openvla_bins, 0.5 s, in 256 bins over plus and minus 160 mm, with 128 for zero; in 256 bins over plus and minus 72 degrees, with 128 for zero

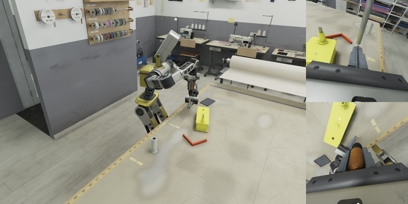R 303 -110 1598, -1 88 48, -89 22 -41, 33. L 305 40 1695, -37 61 -70, -93 -18 33, 2. Base. Camera 982, 1 -88 -48

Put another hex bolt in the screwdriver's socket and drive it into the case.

127 131 130 128 184 159 0 128 128 128 128 128 128 0 128 128 128
